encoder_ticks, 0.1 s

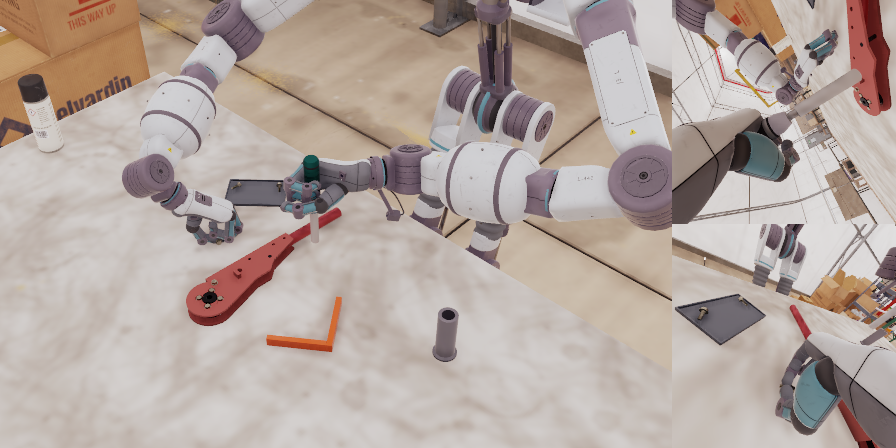R joints 60 37 -64 69 -86 91 66, 620 -236 758, 0 0 -100, -75 66 0, 0, tips 25 49 132, 28 69 134, 9 56 78. L joints 68 50 -96 124 -53 -49 23, 629 36 1034, 100 6 1, -6 100 -8, 0, tips 47 -77 128, 30 -52 80, 7 -50 80. Torso joints 547. Base. Camera 1337 900 1970, -52 -54 -66, -70 71 -3
2727,2464,1317,2832,1073,3085,2795,0,25,49,132,28,69,134,9,56,78,2818,2613,953,3458,1444,1492,2315,0,47,-77,128,30,-52,80,7,-50,80,547,0,0,2048

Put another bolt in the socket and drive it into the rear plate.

2727,2464,1317,2831,1073,3085,2794,0,25,52,131,28,65,133,9,56,78,2820,2614,953,3460,1450,1493,2314,0,46,-80,126,31,-59,73,8,-50,79,547,0,0,2048
